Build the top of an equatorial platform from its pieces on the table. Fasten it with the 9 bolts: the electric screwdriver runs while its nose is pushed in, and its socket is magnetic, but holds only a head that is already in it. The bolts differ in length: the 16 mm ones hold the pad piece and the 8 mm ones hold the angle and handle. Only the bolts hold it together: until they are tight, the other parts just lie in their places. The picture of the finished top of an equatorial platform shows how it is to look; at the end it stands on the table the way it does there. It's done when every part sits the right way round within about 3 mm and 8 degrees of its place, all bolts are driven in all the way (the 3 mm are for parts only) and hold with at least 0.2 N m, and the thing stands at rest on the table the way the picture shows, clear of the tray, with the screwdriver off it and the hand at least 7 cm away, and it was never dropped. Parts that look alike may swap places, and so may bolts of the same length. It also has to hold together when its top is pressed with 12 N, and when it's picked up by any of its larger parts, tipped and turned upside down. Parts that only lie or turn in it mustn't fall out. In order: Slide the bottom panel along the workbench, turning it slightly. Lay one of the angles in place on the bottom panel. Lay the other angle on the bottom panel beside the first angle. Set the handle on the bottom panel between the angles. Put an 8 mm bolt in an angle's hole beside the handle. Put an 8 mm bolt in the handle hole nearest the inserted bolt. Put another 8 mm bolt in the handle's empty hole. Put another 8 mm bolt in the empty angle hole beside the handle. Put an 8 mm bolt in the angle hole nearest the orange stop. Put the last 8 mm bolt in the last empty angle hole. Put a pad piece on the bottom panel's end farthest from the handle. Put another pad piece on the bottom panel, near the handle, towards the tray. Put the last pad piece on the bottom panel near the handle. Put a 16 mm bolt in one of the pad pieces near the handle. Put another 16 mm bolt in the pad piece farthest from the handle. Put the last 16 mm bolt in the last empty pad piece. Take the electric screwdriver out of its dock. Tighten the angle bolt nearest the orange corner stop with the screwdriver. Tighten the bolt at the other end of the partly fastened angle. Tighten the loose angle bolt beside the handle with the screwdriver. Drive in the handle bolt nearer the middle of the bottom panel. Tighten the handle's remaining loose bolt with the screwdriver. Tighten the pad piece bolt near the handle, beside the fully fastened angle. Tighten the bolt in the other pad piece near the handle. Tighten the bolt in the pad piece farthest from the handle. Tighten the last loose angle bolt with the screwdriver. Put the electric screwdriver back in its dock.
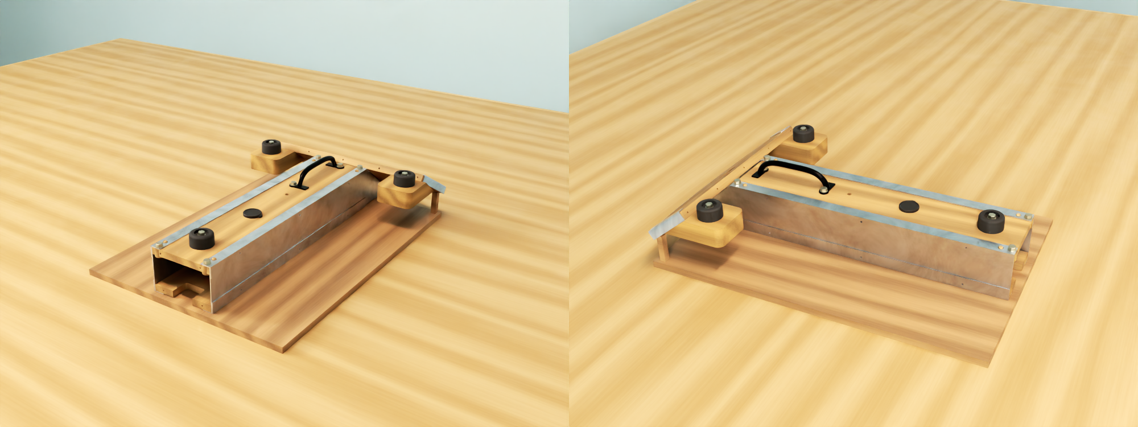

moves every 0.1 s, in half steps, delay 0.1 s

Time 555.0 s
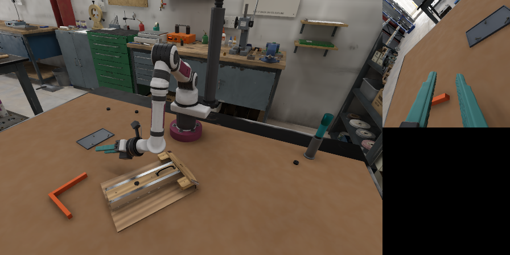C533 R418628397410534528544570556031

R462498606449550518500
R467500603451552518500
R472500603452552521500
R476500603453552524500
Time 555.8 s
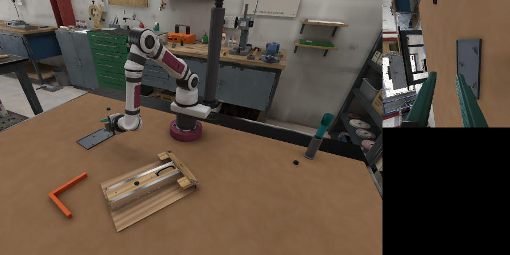C533 R404627440433545559525589461031

R494500602461554531500
R499500601465556533500
R508504601466556534500
R514506601468556534500
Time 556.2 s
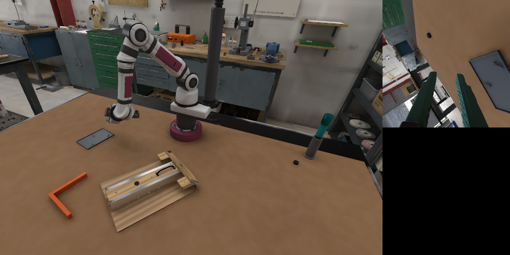C533 R402626462447550569486575435031

R524504599470556535500
R529502597472556536500
R532500594474558537500
R536500591476558537500
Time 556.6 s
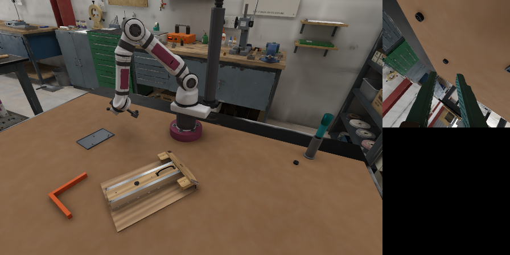C533 R405627482462555575444551434031

R537502587477560538500
R540508586480558537500
R545518590485556535500
R545530588489550532500
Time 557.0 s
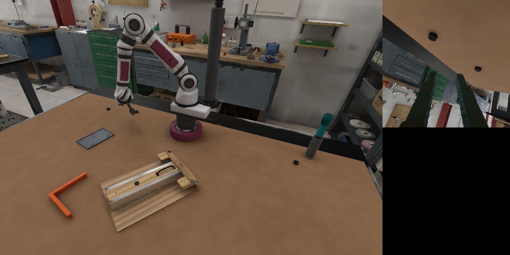C533 R413627501478560577412522458031

R536552565492538525500
R523568538493526517500
R508566516496514509500
R501554507498506504500
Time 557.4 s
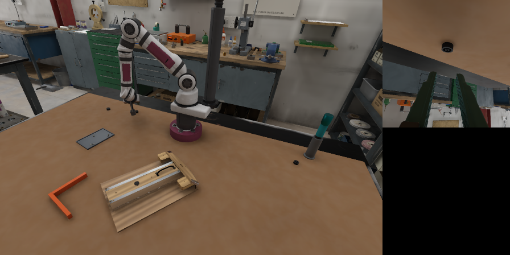C533 R420636516489563577401503484031

R499536502
R500522500
R498510499
hold
